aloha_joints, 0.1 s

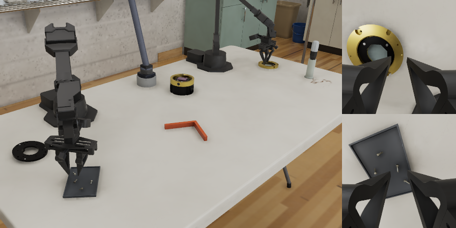R joints -30 26 88 0 66 -155, 459 -695 41, -1 1 -100, -82 -57 0, 30. L joints -43 -2 129 0 53 -37, 273 665 46, 0 0 -100, 10 -99 0, 28. Camera 1310 -1138 703, -63 63 -45, 70 71 2
[-0.742, -0.034, 2.247, 0.002, 0.931, -0.642, 0.42, -0.516, 0.462, 1.539, 0.003, 1.149, -2.697, 0.45]

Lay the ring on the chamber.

[-0.742, -0.016, 2.259, 0.002, 0.902, -0.643, 0.42, -0.516, 0.462, 1.539, 0.003, 1.149, -2.697, 0.45]
